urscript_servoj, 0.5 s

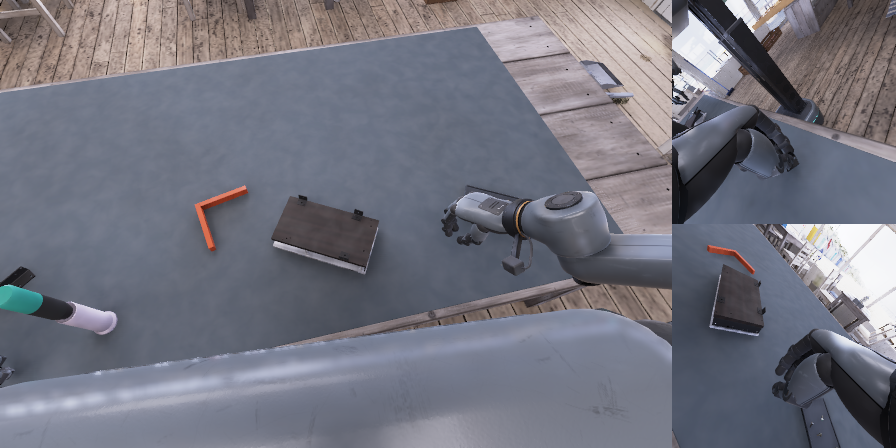R joints -19 105 -39 130 -20 -10 91, 352 -288 114, 0 0 -100, 86 51 0, 10, tips 17 34 123, 25 60 124, 6 60 124, -13 41 66. L joints -16 64 6 67 90 -102 -148, 206 628 39, 1 0 -100, 45 89 0, 0, tips 17 -40 123, 24 -54 124, 6 -53 124, -14 -43 56. Torso joints 715. Base. Camera 113 -8 690, 45 -6 -89, -12 -99 0
servoj([-0.3305, 1.8257, -0.6741, 2.2673, -0.3440, -0.1733, 1.5847]) # right
rq_move(229) # right
set_thumb([0.017, 0.034, 0.123]) # right
set_index([0.025, 0.060, 0.124]) # right
set_middle([0.006, 0.060, 0.124]) # right
set_ring([-0.013, 0.041, 0.066]) # right
servoj([-0.2846, 1.1098, 0.1080, 1.1698, 1.5777, -1.7864, -2.5798]) # left
rq_move(255) # left
set_thumb([0.017, -0.040, 0.123]) # left
set_index([0.024, -0.054, 0.124]) # left
set_middle([0.006, -0.053, 0.124]) # left
set_ring([-0.014, -0.043, 0.056]) # left
set_torso([0.715])
set_base([0.000, 0.000, 0.0000])

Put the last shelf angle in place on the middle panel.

set_thumb([0.017, 0.033, 0.124]) # right
set_index([0.024, 0.059, 0.124]) # right
set_middle([0.006, 0.059, 0.124]) # right
servoj([-0.3086, 1.1223, 0.1318, 1.1989, 1.5941, -1.7992, -2.5640]) # left
set_thumb([0.019, -0.053, 0.118]) # left
set_index([0.023, -0.046, 0.121]) # left
set_middle([0.006, -0.048, 0.121]) # left
set_ring([-0.013, -0.043, 0.056]) # left
set_base([0.000, 0.000, -0.0003])
